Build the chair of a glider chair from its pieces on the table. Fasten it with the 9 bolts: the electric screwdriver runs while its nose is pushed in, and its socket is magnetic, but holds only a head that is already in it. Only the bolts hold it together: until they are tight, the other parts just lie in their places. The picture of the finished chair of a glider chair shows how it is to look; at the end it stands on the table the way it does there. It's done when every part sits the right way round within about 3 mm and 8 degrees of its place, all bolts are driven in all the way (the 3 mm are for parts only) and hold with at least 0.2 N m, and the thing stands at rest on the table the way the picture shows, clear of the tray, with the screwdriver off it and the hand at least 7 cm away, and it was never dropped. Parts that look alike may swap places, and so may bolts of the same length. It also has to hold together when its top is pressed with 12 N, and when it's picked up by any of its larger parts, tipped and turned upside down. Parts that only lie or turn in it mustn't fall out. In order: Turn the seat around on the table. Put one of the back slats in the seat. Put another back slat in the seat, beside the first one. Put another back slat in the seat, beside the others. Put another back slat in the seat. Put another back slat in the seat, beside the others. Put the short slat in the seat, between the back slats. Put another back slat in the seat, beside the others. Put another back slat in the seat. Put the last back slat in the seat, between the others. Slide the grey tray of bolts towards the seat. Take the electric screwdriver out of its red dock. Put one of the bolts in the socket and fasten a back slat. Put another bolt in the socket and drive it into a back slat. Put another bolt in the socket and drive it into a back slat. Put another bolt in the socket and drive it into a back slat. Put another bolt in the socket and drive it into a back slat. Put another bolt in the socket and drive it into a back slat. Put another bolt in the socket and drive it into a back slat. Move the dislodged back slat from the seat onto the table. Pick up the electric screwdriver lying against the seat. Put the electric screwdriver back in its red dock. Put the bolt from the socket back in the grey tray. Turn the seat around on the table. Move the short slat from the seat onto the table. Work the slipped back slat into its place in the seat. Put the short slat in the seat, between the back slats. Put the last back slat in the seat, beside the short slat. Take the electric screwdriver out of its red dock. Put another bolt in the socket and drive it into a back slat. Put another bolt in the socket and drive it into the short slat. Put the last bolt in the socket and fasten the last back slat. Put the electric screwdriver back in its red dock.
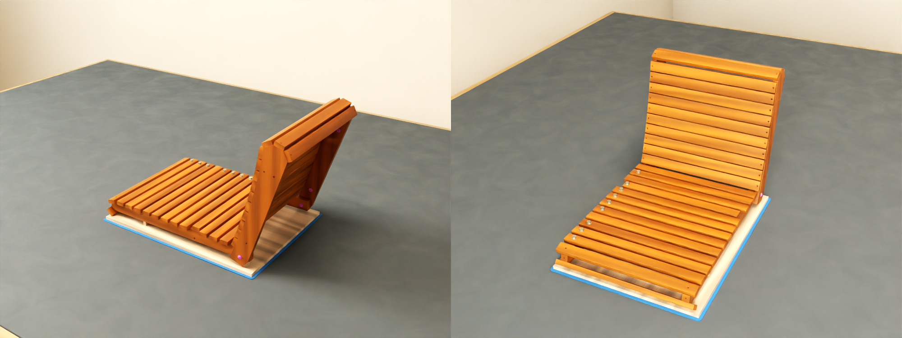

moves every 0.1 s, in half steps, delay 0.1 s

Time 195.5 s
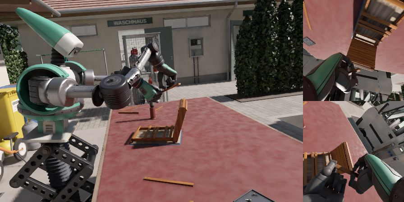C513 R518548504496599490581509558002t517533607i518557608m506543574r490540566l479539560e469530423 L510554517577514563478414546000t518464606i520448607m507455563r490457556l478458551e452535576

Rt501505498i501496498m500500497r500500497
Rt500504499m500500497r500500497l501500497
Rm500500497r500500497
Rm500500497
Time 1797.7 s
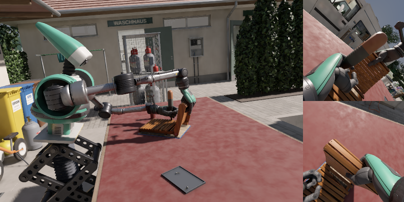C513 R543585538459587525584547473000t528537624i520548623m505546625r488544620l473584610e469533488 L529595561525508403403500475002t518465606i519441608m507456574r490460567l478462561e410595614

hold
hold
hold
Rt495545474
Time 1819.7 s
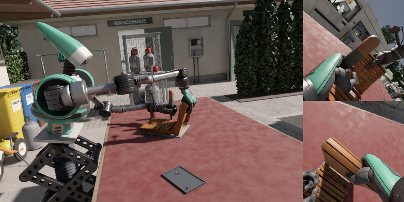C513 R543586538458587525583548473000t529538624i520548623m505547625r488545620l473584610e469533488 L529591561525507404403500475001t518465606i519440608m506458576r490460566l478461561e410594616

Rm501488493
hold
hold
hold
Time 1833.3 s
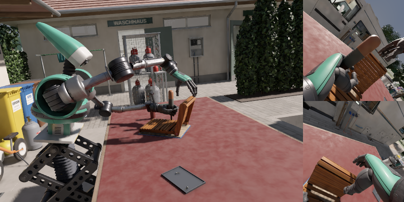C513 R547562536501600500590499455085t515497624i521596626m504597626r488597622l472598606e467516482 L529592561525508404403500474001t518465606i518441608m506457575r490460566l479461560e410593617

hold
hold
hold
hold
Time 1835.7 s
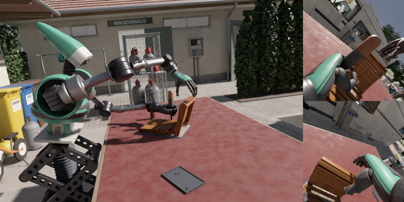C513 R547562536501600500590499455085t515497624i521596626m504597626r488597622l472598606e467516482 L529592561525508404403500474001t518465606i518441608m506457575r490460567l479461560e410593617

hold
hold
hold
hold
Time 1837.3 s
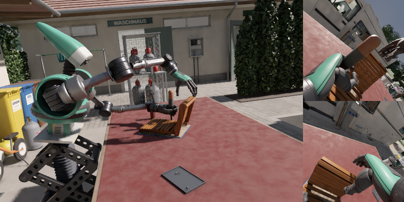C513 R547562536501600500590499455085t515497624i521596626m504597626r488597622l472598606e467516482 L529592561525508404403500474001t518465606i518441608m506457575r490460566l479461560e410593617

hold
hold
hold
hold
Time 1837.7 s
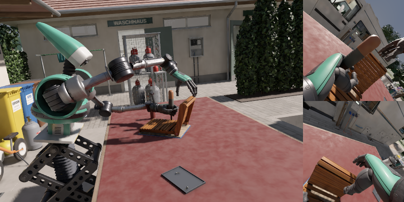C513 R547562536501600500590499455085t515497624i521596626m504597626r488597622l472598606e467516482 L529592561525508404403500474001t518465606i518441608m506457575r490460566l479461560e410593617

hold
hold
hold
hold
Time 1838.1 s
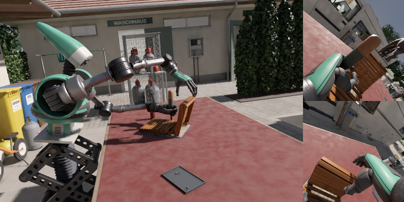C513 R547562536501600500590499455085t515497624i521596626m504597626r488597622l472598606e467516482 L529592561525508404403500474001t518465606i518441608m506457575r490460566l479461560e410593617

hold
hold
hold
hold
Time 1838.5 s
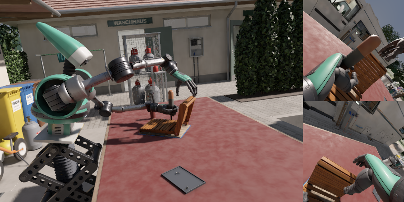C513 R547562536501600500590499455085t515497624i521596626m504597626r488597622l472598606e467516482 L529592561525508404403500475001t518465606i518441608m506457575r490460567l479461560e410593617

hold
hold
hold
hold
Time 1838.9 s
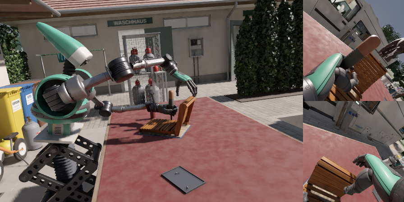C513 R547562536501600500590499455085t515497624i521596626m504597626r488597622l472598606e467516482 L529592561525508404403500474001t518465606i518441608m506457575r490460567l479461560e410593617

hold
hold
hold
hold
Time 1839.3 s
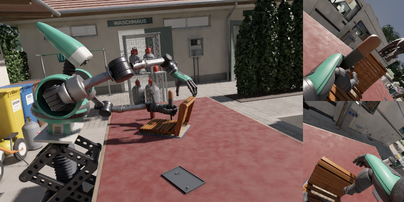C513 R547562536501600500590499455085t515497624i521596626m504597626r488597622l472598606e467516482 L529592561525508404403500474001t518465606i518441608m506457575r490460567l479461560e410593617

hold
hold
hold
hold
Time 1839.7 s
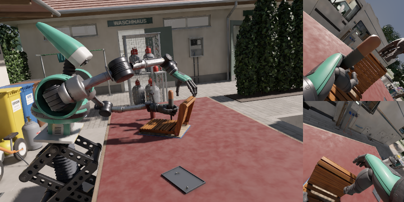C513 R547562536501600500590499455085t515497624i521596626m504597626r488597622l472598606e467516482 L529592561525508404403500474001t518465606i518441608m506457575r490460567l479461560e410593617

hold
hold
hold
hold
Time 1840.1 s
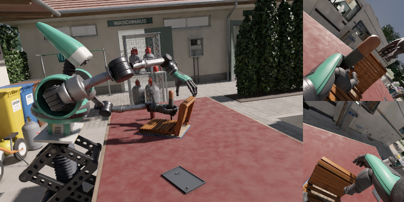C513 R547562536501600500590499455085t515497624i521596626m504597626r488597622l472598606e467516482 L529592561525508404403500474001t518465606i518441608m506457575r490460566l479461560e410593617

hold
hold
hold
hold
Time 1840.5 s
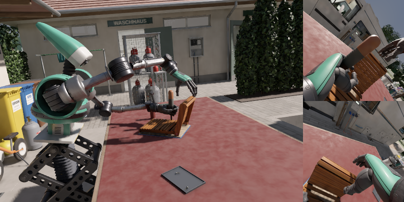C513 R547562536501600500590499455085t515497624i521596626m504597626r488597622l472598606e467516482 L529592561525508404403500474001t518465606i518441608m506457575r490460566l479461560e410593617

hold
hold
hold
hold
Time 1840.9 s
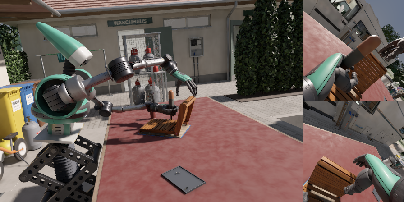C513 R547562536501600500590499455085t515497624i521596626m504597626r488597622l472598606e467516482 L529592561525508404403500475001t518465606i518441608m506457575r490460566l479461560e410593617

hold
hold
hold
hold
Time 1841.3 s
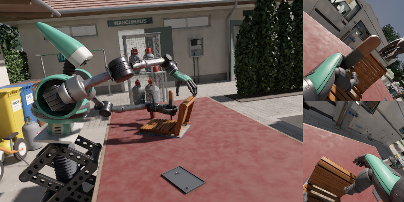C513 R547562536501600500590499455085t515497624i521596626m504597626r488597622l472598606e467516482 L529592561526508404403500474001t518465606i518441608m506457575r490460566l479461560e410593617

hold
hold
hold
hold
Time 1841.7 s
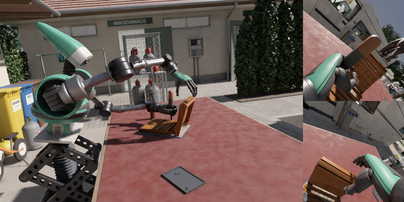C513 R547562536501600500590499455085t515497624i521596626m504597626r488597622l472598606e467516482 L529592561525508404403500474001t518465606i518441608m506457575r490460567l479461560e410593617

hold
Rt500503501l500501500
Rt500506501i500496500m500496500r500496500l500498501
Rt500506500l500497501
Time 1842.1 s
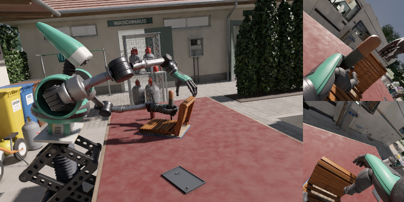C513 R547562536501600500590499455085t515497624i521596626m504597626r488597622l472598605e467516482 L529592561525508404403500475001t518465606i518441608m506457575r490460566l479461560e410593617

Rt499503500m500496500r500496500l500496502
Rt499502500i500497500m500496500r500496500l500495502
Rt500504500i500497500m500495500r499496500l500494502
Rt500503500i500497500r499496500l500495501
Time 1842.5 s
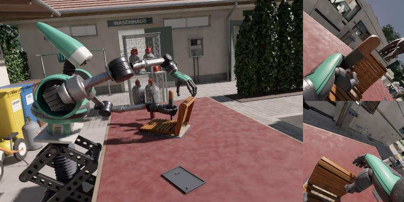C513 R547562536501600500590499455075t515502625i521592626m504593626r488592622l472593608e467516482 L529592561525508404403500474001t518465606i518441608m506457575r490460567l479461560e410593617

Rt500503500i500497500m500495500r500496500l500494501
Rt500503500i500497500m500495500r500496500l500496500
Ri500497500m500495500r500496500l500496500
Rt500503500i500497500m500495500r500495500l500496500
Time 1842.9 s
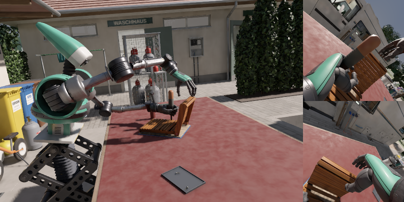C513 R547562536501600500590499455066t515506625i521588626m504586626r487587622l472585610e467516482 L529592561525508404403500474001t518465606i518441608m506457575r490460566l479461560e410593617

Rt500503500i500497500m500495500r500495500l500496500
Rt500503500i500496500m500495500r500495500l500496500
Rt500503500i500496500m500494500r500495500l500496500
Rt500504500i500496500m500494500r500495500l500496500
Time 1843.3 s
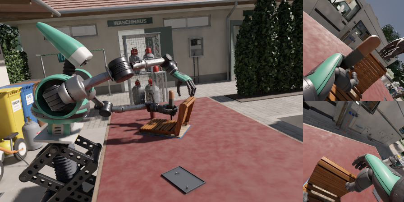C513 R547562536501600500590499455058t515510625i521584626m504580626r487581622l473580609e467516482 L529592561525508404403500474001t518465606i518441608m506457575r490460567l479461560e410593617

Rt500504500i500496500m500494500r500495500l500496500
Rt500504500i500495500m500494500r500495500l500496500
Rt500504500i500495500m500494500r500494500l500496500
Rt500505500i500495500m500494500r500494500l500496500
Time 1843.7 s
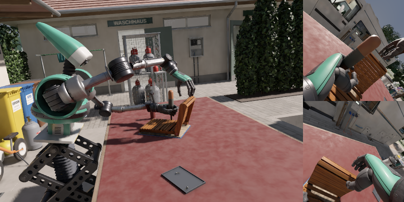C513 R547562536501600500590499455047t515514625i521579626m504573626r487575622l472575609e467516482 L529592561525508404403500474001t518465606i518441608m506457575r490460567l479461560e410593617

Rt500505500i500494500m500494500r500494500l500495500
Rt500505500i500494500m500494500r500494500l500495500
Rt500506500i500494500m500494500r500494500l500495500
Rt500506500i500494500m500494500r500494500l500495500
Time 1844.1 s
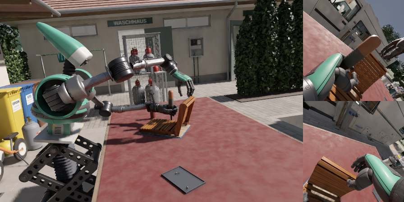C513 R547562536501600500590499455034t515520625i521572626m504565626r487568622l472569609e467516482 L529592561525508404403500474001t518465606i518441608m506457575r490460566l479461560e410593617

Rt500506500i500493500m500494500r500494500l500494500
Rt500506500i500493500m500494500r500494500l500494500
Rt500506500i500493500m500494500r500494500l500494500
Rt500506499i500493499m500494499r500494500l500494500
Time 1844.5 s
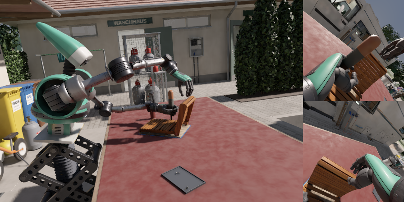C513 R547562536501600500590499455020t515526625i521564626m504558626r487560622l472563609e467516482 L529592561525508404403500474001t518465606i518441608m506457575r490460567l479461560e410593617

Rt500506499i500493499m500494499r500494500l501494500
Rt500506500i500494500r500494499l501494500
Ri500496500m500498500
Rt500504500i500495500
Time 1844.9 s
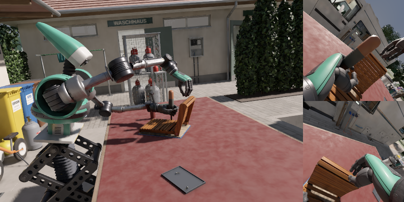C513 R547562536501600500590499455005t515534624i521556625m504551625r487553622l472555610e467516482 L529592561525508404403500474001t518465606i518441608m506457575r490460566l479461560e410593617

Rt500506500i500496500
Rt500506500
Rt499505500
Rt500507497i500495498m500498499
